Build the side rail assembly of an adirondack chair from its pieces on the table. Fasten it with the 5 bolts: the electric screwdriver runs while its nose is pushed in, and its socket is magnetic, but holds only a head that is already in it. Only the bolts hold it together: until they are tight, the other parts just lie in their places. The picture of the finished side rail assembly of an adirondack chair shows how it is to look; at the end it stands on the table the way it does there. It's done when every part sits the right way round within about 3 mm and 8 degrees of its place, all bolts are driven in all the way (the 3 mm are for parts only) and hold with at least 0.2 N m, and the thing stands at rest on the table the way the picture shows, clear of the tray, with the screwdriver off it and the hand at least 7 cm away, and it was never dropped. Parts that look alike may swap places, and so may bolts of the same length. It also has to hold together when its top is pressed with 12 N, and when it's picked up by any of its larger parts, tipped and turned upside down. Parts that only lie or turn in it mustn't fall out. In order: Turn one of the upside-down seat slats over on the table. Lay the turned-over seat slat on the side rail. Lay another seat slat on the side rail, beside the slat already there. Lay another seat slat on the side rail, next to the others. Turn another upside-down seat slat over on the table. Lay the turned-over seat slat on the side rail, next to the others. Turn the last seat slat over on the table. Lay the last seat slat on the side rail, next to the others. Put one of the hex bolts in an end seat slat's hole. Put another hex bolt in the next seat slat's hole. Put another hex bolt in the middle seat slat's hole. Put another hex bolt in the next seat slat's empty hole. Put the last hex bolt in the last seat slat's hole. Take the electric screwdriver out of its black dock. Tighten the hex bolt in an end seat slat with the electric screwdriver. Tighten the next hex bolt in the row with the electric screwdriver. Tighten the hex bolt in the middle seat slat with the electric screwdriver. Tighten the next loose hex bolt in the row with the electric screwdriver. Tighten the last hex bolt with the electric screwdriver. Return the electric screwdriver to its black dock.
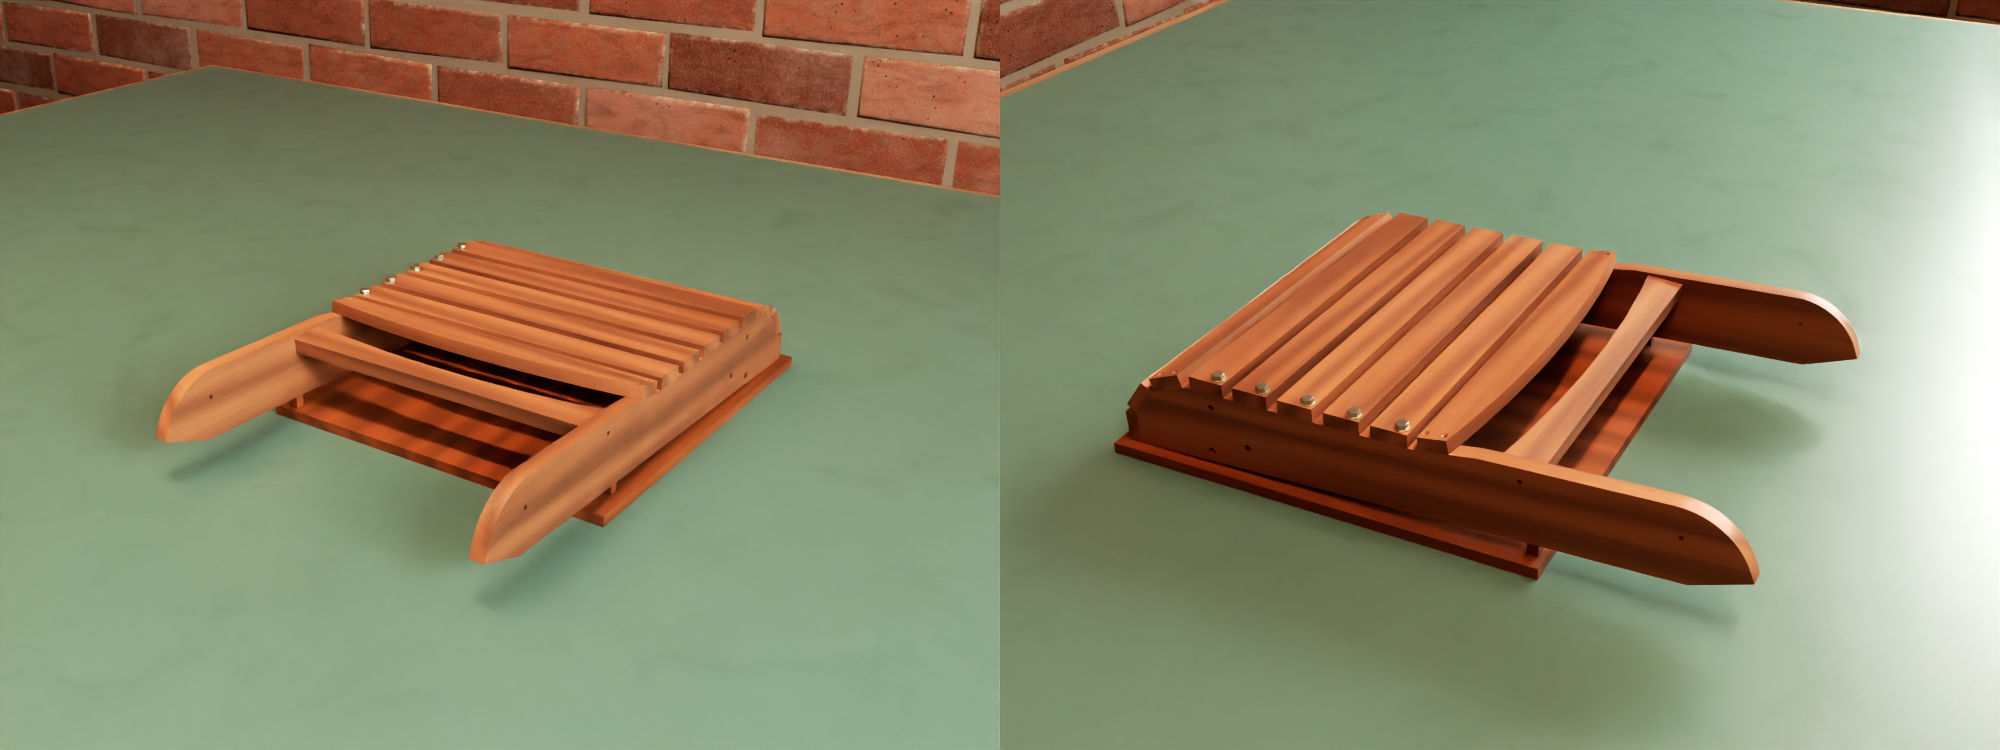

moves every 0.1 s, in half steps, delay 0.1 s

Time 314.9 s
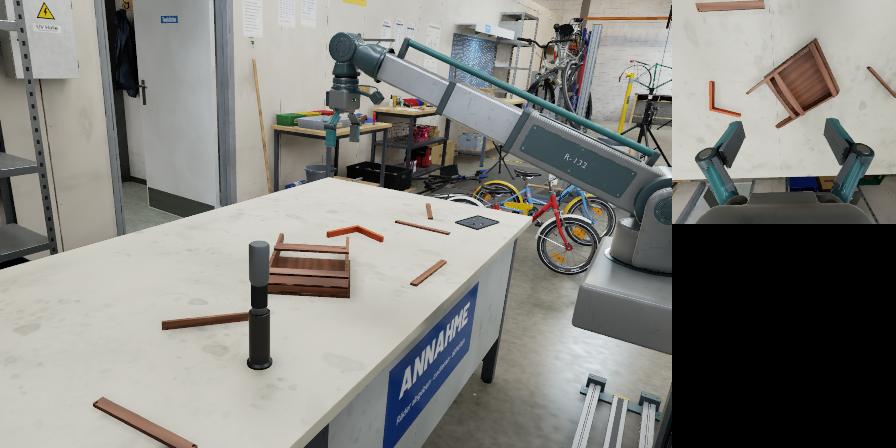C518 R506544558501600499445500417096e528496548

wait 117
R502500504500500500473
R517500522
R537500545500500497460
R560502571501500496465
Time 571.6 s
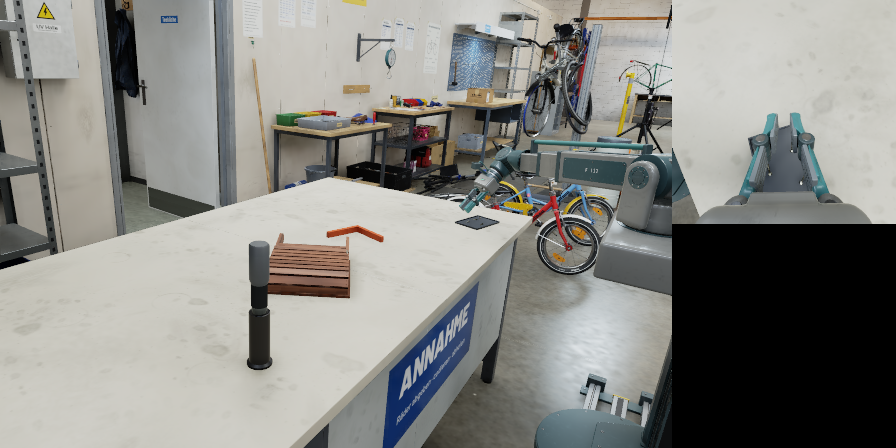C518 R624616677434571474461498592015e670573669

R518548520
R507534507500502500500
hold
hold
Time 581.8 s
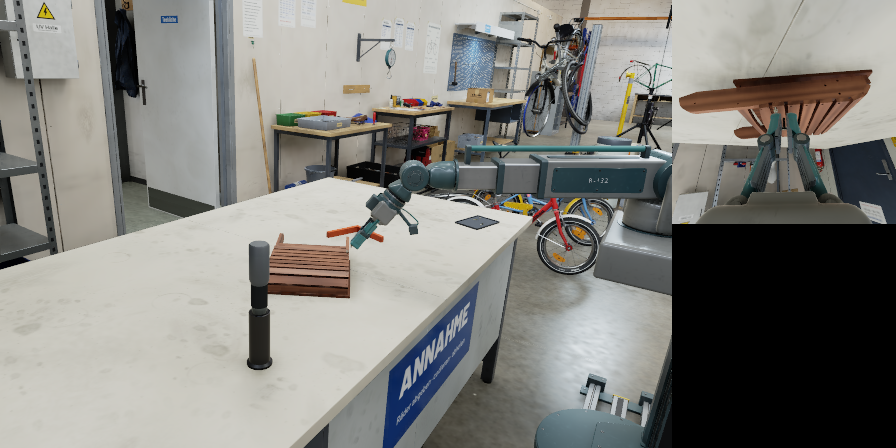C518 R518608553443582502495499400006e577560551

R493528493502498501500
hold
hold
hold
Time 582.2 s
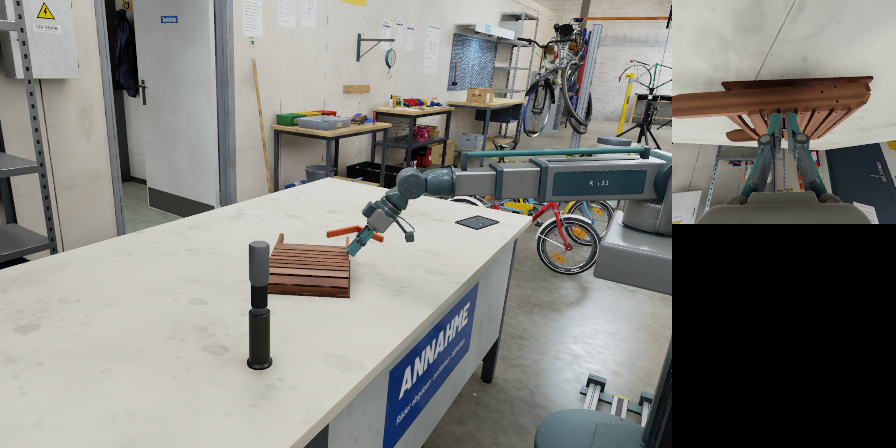C518 R517612551442581502497500400006e575564549

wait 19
R500502500
R502504501497498500500
R502506501496498502500
R502506501
R500508500
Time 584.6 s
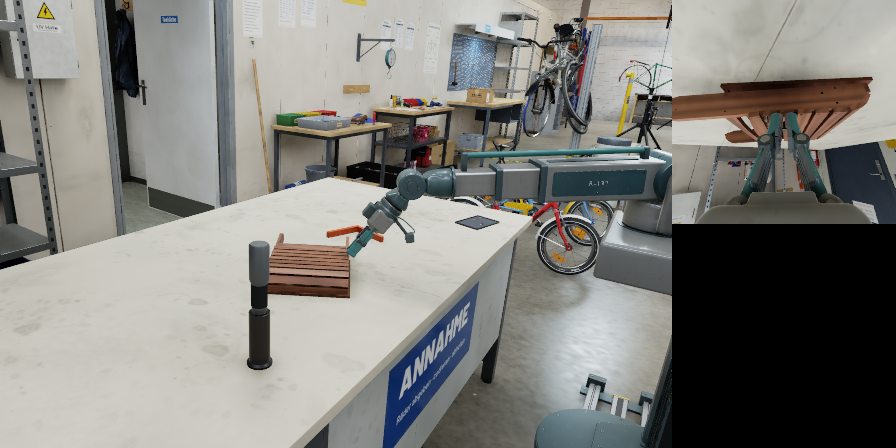C518 R517612552441581500498499400006e575565550

hold
R500506497
R501504498
hold
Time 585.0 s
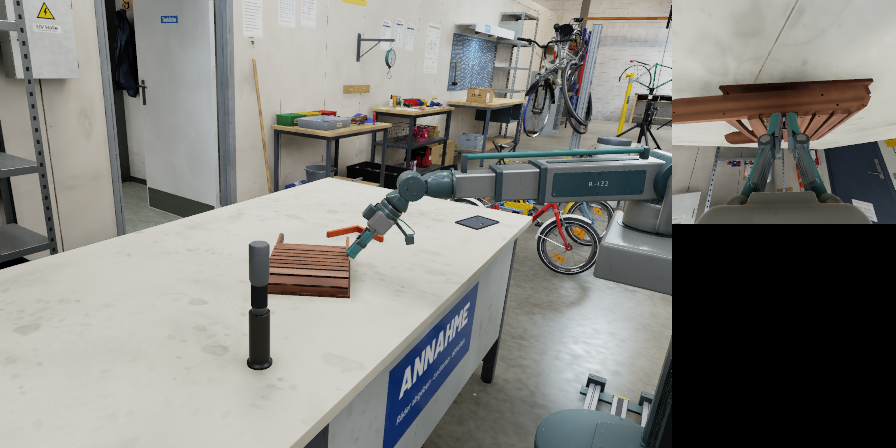C518 R517613551441581500498498400006e575566550

hold
R502500501
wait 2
R499500502
hold
R498500499
hold
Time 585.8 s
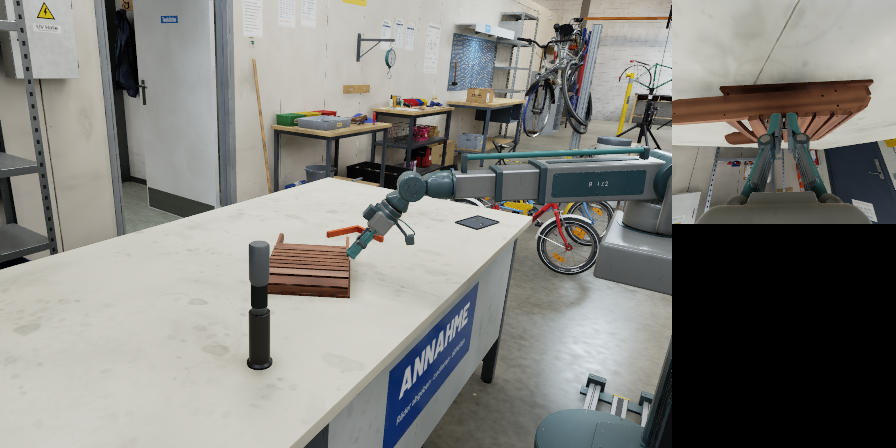C518 R517614552441581500498498400006e575566550

hold
R500502500
R500504500
R502506501
R502508501
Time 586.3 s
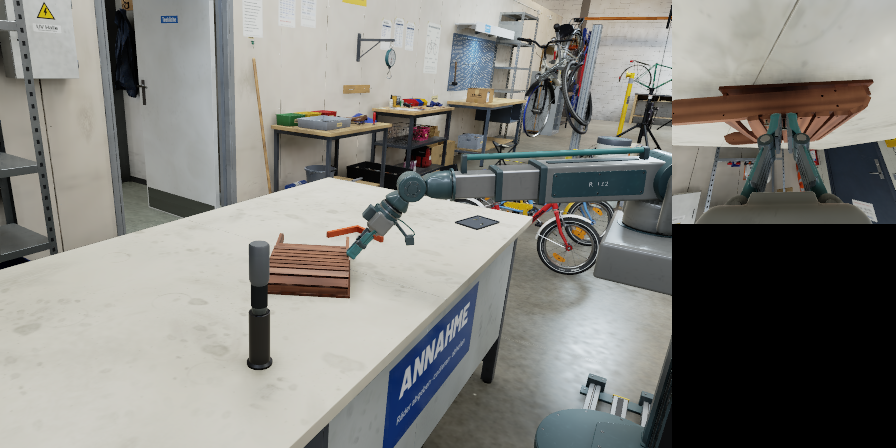C518 R517614551441581500498498400006e575567550

R500508500
hold
R500502500
hold
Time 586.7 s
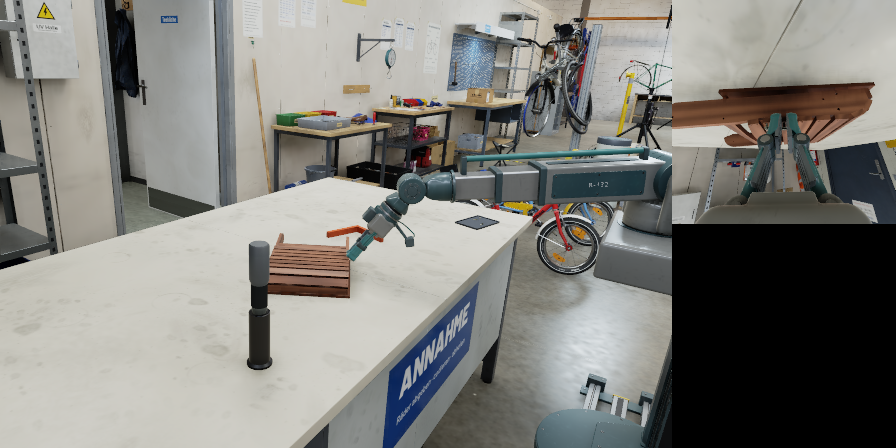C518 R517615552441581500498498400006e575567550

hold
hold
hold
R500500500500500500505
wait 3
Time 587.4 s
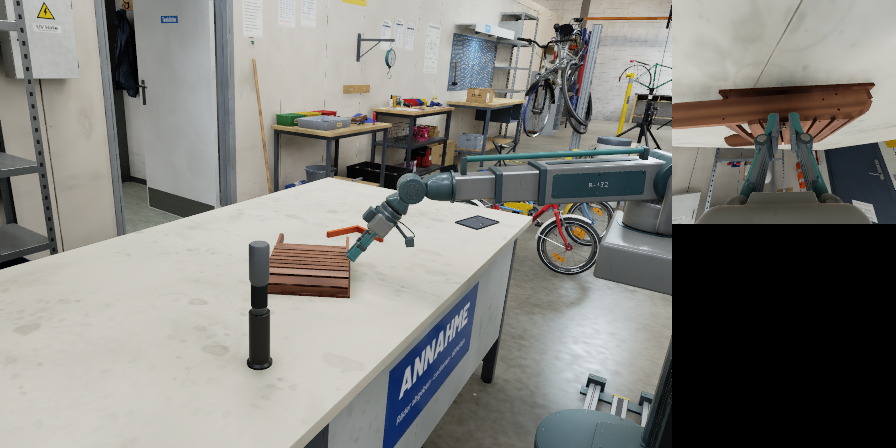C518 R517615552441581500498498400011e576567550

hold
hold
hold
hold
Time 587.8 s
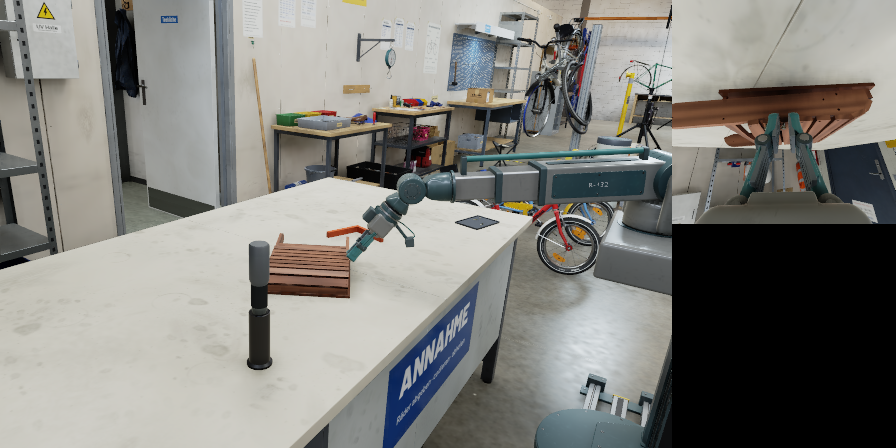C518 R517615552441581500498498400011e576567550

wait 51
R502490501
R505476506498504499500
R521470522493512495500
R543474543485524490500
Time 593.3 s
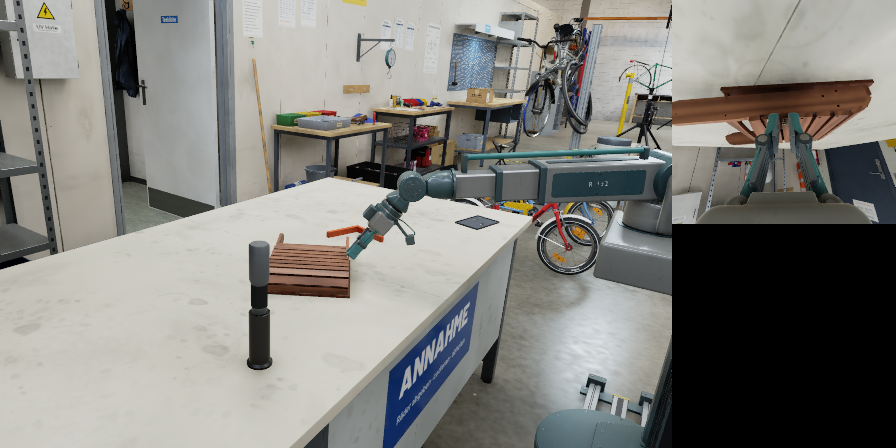C518 R518612553442581500496497400011e576565551

R566482566477536484500
R582488582471546482500
R592494592469550481500
R594498596468552480500
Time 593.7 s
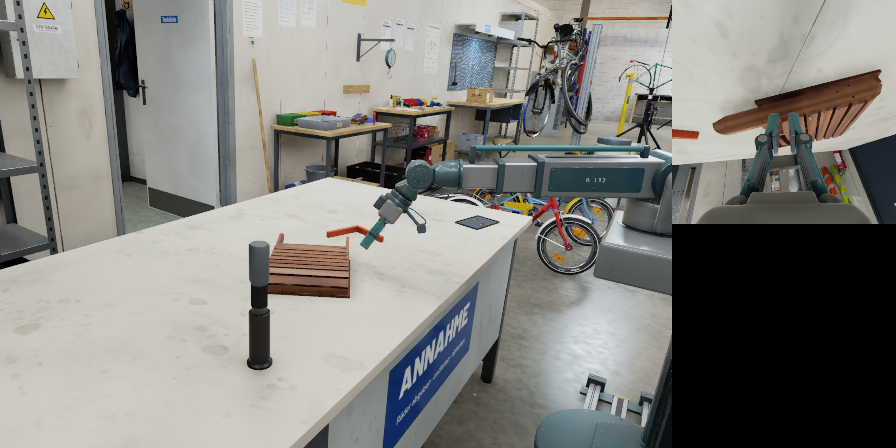C518 R530610565450586500472484405011e584560561

R594500596467552481500
R594500596467552481500
R594500596467552481500
R596502597467552481500
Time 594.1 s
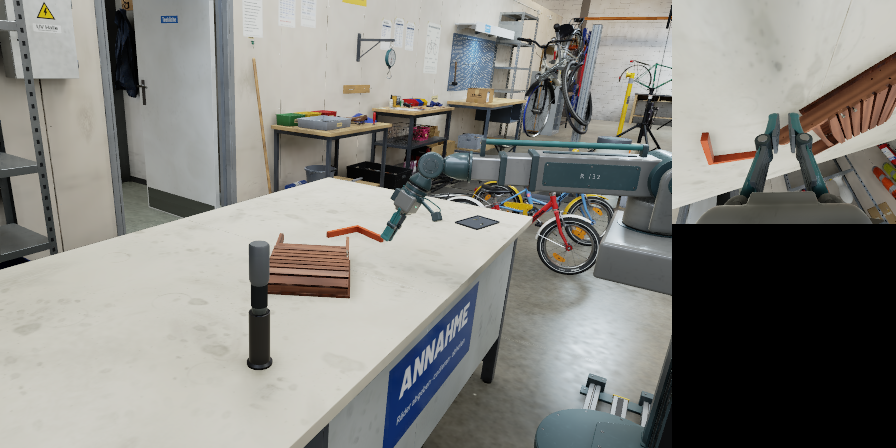C518 R546609580459591497444472422011e594558575

R596502597465552483500
R597502598465552483500
R597500598466552486500
R596500597466552486500
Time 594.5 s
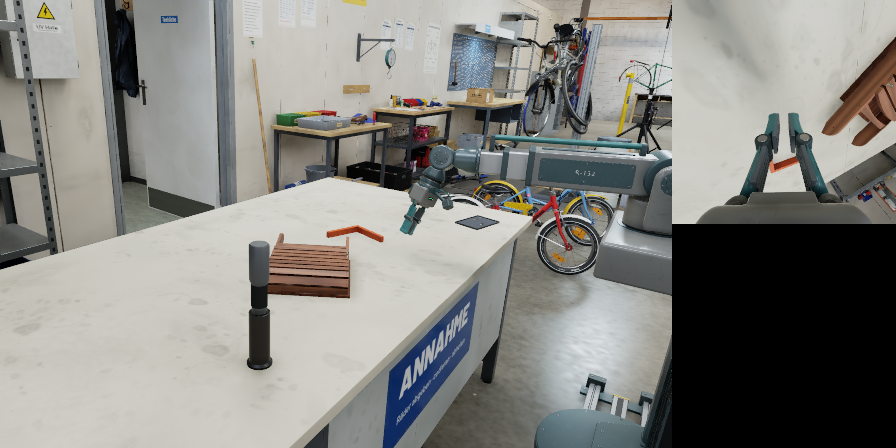C518 R562610597465593489422465449011e605557591

R596500597466550486500
R594500596466550486500
R594500596465548487500
R594500596465548487500
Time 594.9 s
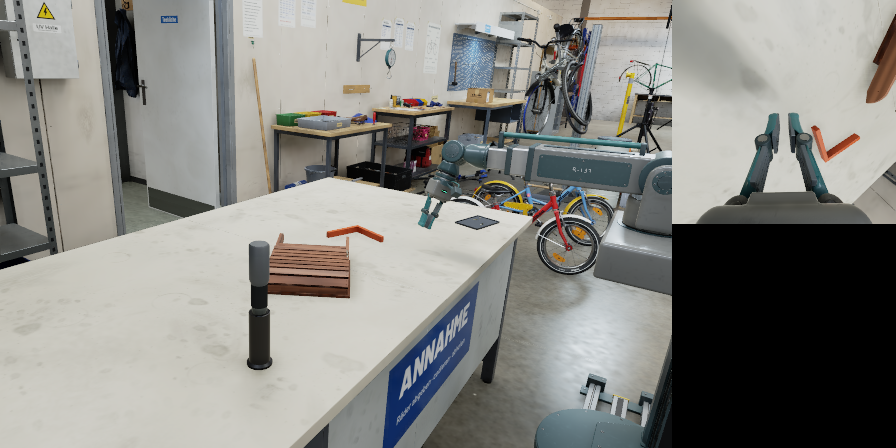C518 R578610612467592480409464481011e617557608

R596500597464548489500
R596500597465548490500
R597500598465548490500
R596500600465546490500
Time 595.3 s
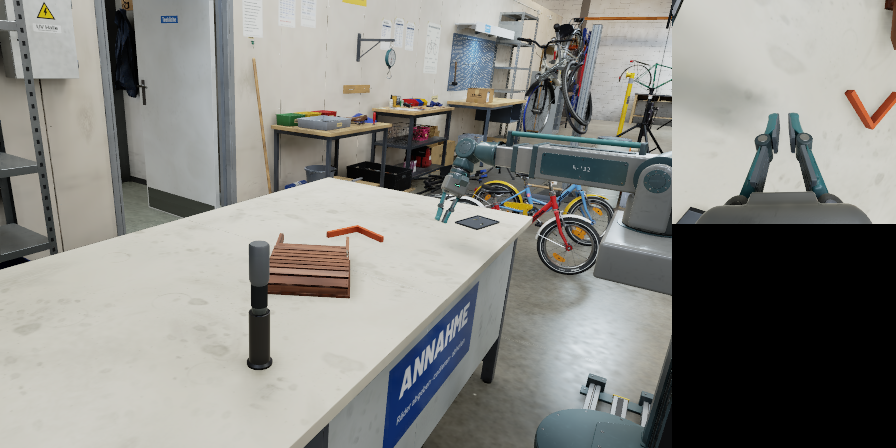C518 R593609628465589470406468514011e630558626

R598500601464544492500
R597500602464544492500
R597502602465544495500
R596504600465542495500
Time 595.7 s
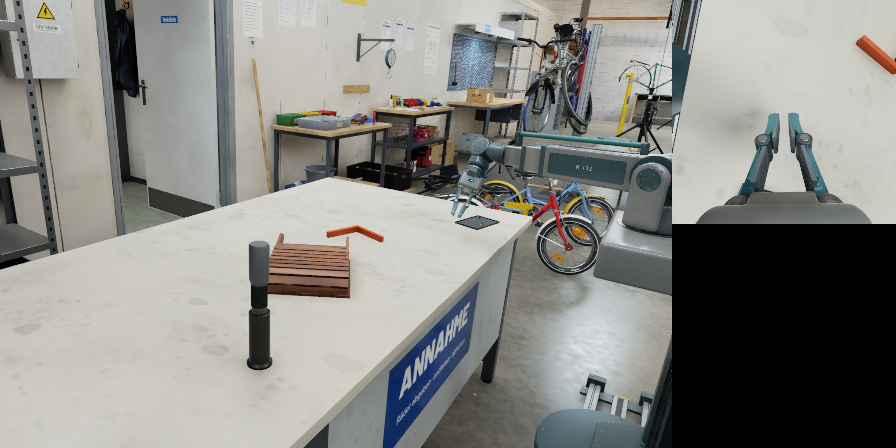C518 R609609645460583462413478543011e645561645

R596508600466540496500
R596512600466540496500
R595518601468538497500
R595524601468536497500
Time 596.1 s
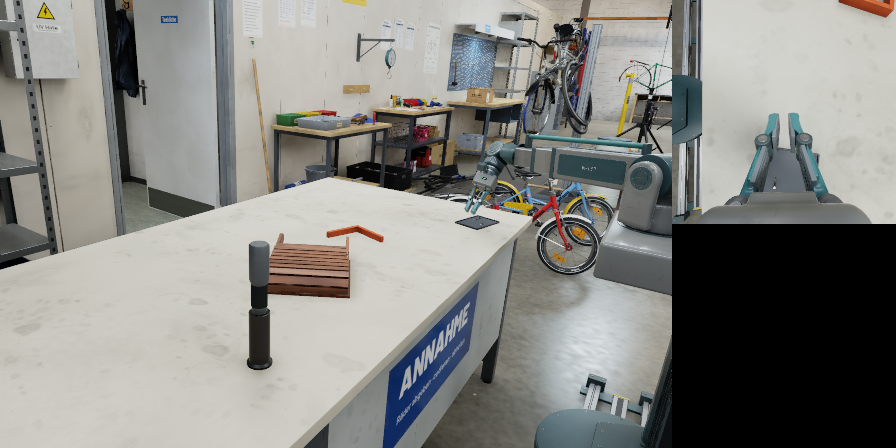C518 R625611662452576456425490565011e661566663

R586536590474528499500
R571546572481520499500
R547552548488512499500
R526554526
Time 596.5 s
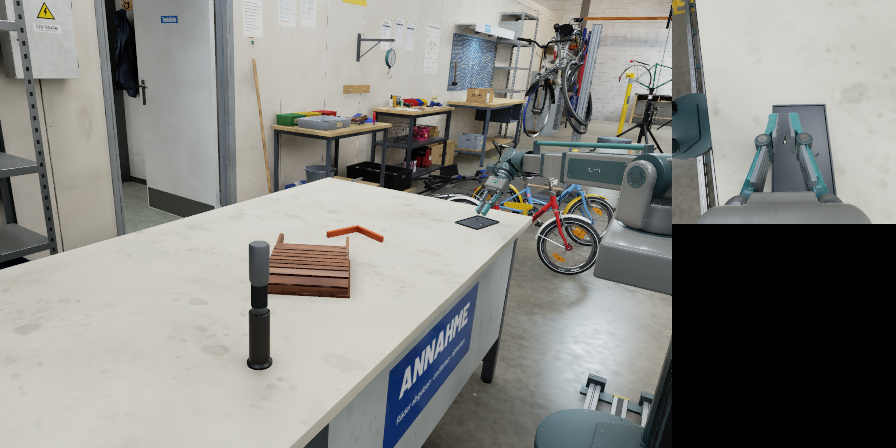C518 R638618675446570454435500576011e674574676

R510542510
hold
hold
hold
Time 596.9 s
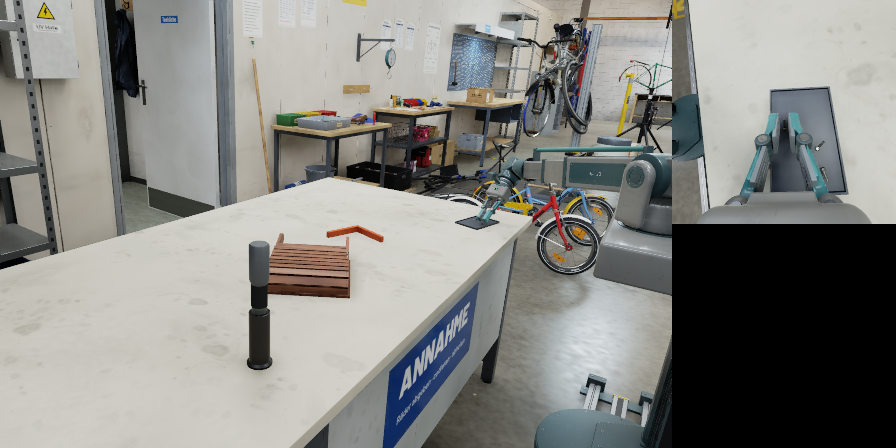C518 R639623676446570453435501576011e676579678

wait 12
R500502500
R500506500502500501500
R500510500
R500512500
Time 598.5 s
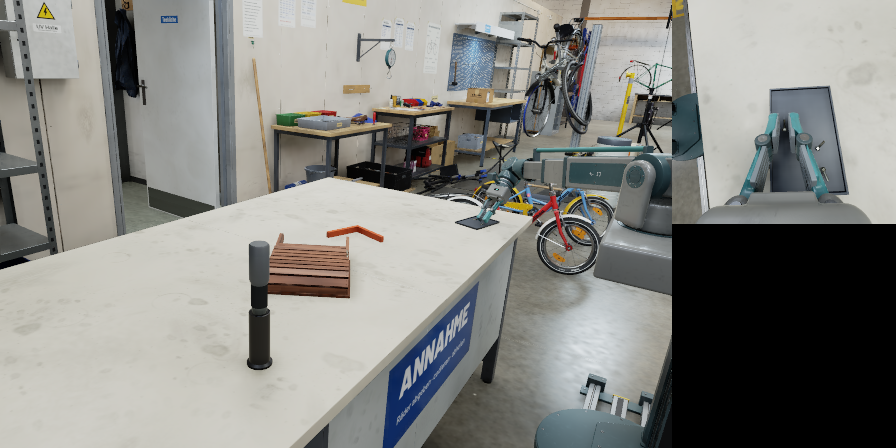C518 R639624676446570454435500576011e676579678

R500512500
R500510500
R501508498
hold
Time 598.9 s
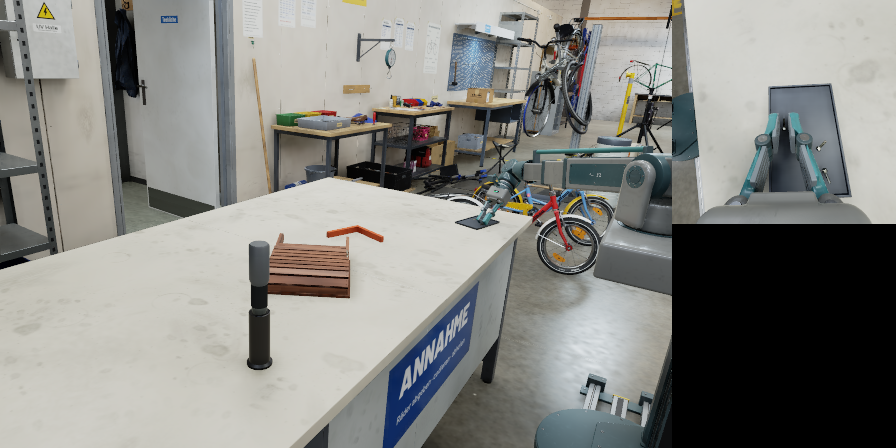C518 R639625676445570454435500576011e676581678

hold
R500502500500500500495
hold
hold
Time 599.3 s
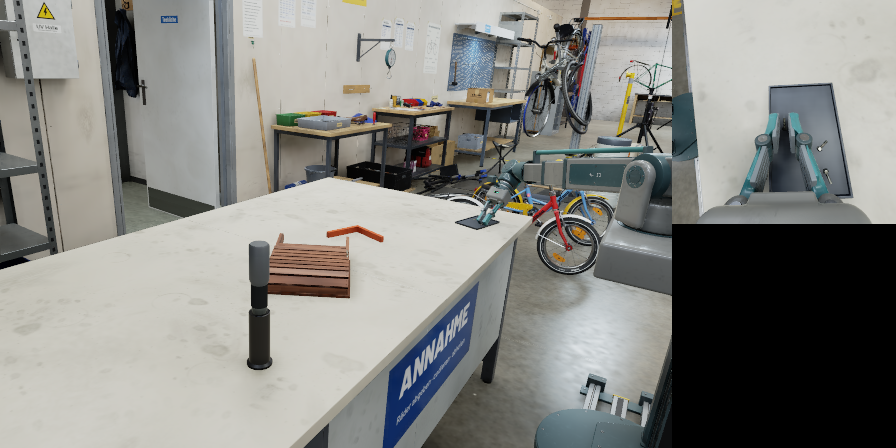C518 R639626676445570454435500576008e676581677

hold
hold
R500500500500500500497
hold
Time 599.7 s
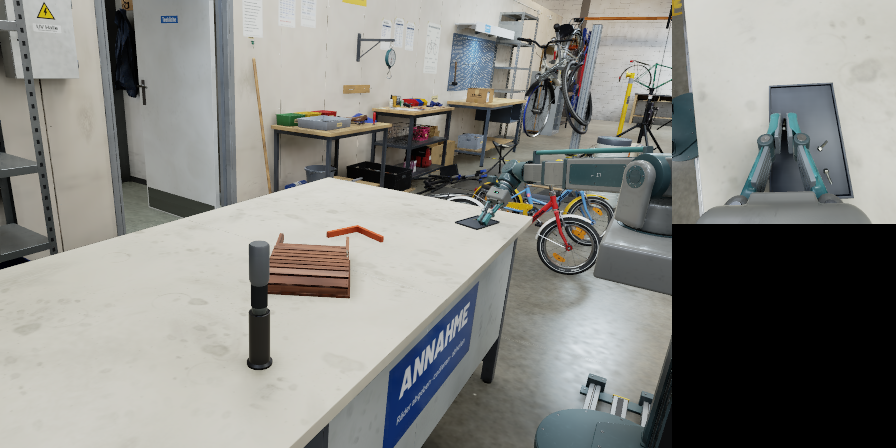C518 R639626676445570454435500576006e676581677

hold
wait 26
R498490499
R497468498503498500500
R484444484507494500500
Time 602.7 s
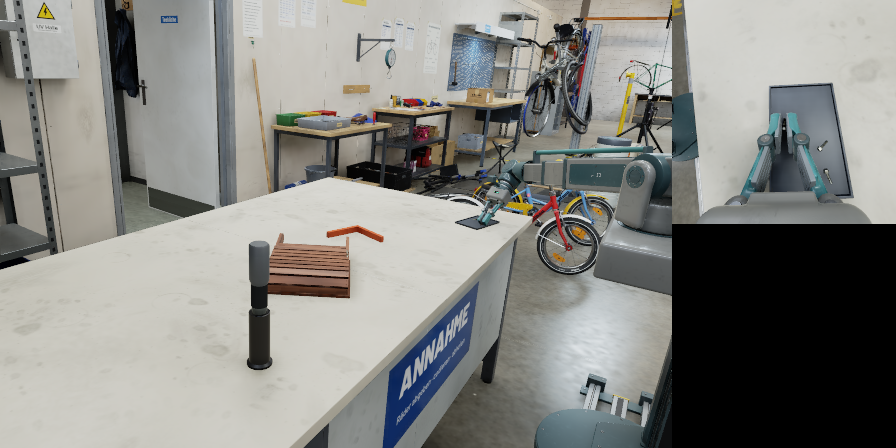C518 R639625676445570454435500576006e676580677

R466428461514484500500
R443428438523476499500
R429438421528468498500
R420450409532464500500
